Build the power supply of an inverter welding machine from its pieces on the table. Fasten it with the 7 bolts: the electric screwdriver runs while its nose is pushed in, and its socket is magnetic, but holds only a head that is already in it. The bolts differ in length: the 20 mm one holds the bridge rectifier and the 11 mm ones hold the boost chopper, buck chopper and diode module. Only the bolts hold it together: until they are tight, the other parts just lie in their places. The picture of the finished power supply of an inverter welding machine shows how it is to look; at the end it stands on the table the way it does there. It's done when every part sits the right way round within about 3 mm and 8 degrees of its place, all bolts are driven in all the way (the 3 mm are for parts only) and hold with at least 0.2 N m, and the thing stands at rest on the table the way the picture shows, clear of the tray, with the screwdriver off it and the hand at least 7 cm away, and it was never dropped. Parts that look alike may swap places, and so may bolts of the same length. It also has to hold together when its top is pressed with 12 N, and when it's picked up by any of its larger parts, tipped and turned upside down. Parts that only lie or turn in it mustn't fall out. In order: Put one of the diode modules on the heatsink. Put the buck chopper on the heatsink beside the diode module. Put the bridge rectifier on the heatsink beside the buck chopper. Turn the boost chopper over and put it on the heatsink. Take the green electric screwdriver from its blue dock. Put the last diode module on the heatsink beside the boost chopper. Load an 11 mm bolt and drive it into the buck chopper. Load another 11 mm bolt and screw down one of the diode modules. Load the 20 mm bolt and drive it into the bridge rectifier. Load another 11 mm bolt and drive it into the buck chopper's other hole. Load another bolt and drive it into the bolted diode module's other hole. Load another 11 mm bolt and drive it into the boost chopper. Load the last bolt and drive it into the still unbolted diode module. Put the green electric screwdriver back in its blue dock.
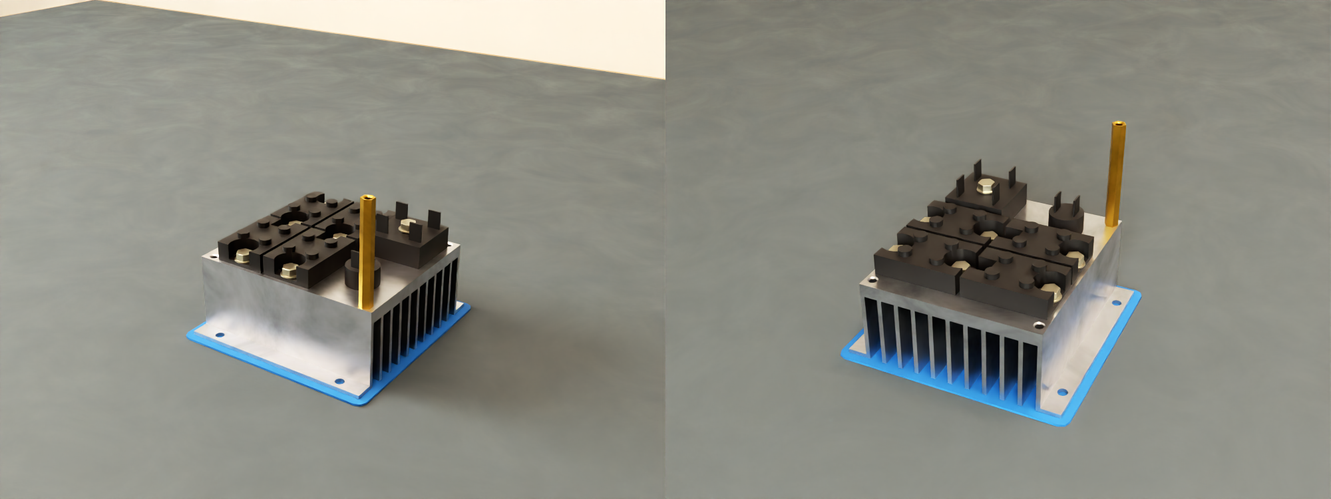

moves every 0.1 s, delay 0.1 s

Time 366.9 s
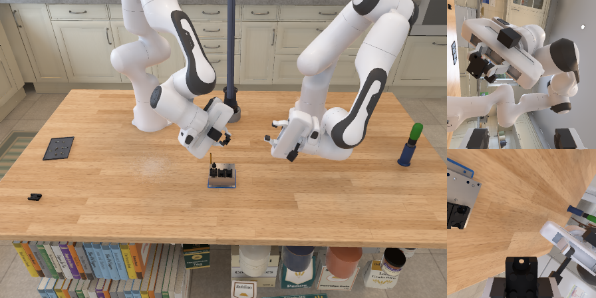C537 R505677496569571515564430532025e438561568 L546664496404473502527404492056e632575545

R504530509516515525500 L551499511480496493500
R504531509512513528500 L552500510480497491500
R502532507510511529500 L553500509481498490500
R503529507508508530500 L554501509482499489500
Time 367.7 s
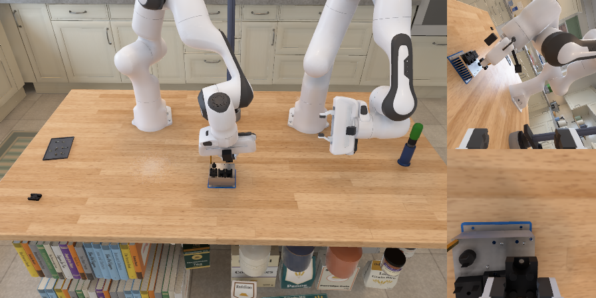C537 R507701502506596527600495496025e460572563 L590665504400506502496411546056e623562565

R501514502501500504500 L552501508485503483500
R501507501500500501500 L552502508486504481500
L553502509487505480500
R500500500 L553501510487505479500
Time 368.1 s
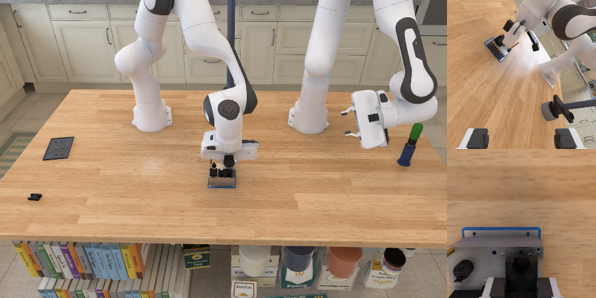C537 R508705502502596527600499497025e462574562 L613666508405532502477427564056e617559570

L553499511488506477500
L554498510490506475500
L555499510491507475500
L555499509492507474500e480497505
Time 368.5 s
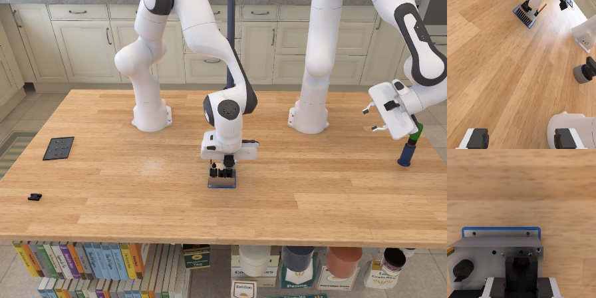C537 R507705502502596527600499497025e462574562 L635666512421561502462449577056e609557574

L555498509494507472500
L555499508495507471500
L555501507496506470500
L555502507497506468500
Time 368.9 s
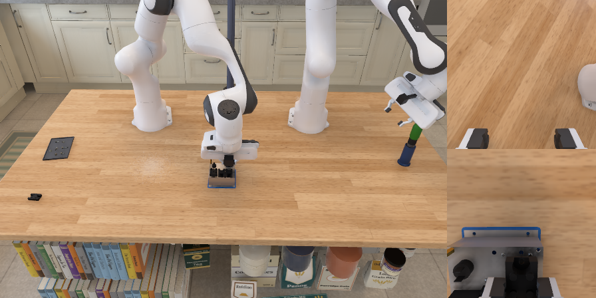C537 R507705502502596527600499497025e462574562 L659666516451587501454473584056e602556576

L554502508498505467500
L547503507499504470500e486500498
L538506507499503475500
L525509504500502482500
